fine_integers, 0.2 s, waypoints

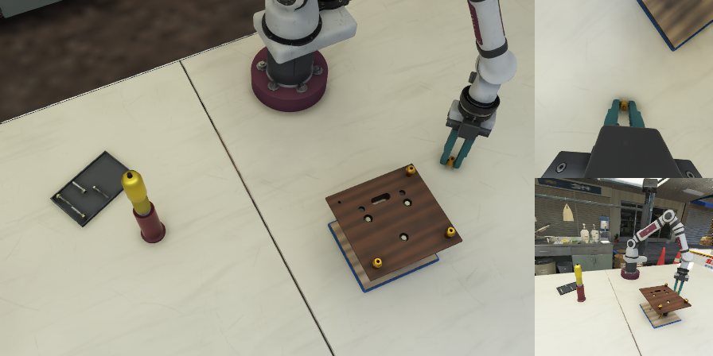R 338 204 16, 14 -15 -98, -70 -71 0, 16. Camera 719 -395 1005, -45 21 -87, 43 90 0
33757,20384,1571,28164,-11587,2920,1640

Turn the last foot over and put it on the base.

33804,20250,2971,28165,-11593,2916,1245
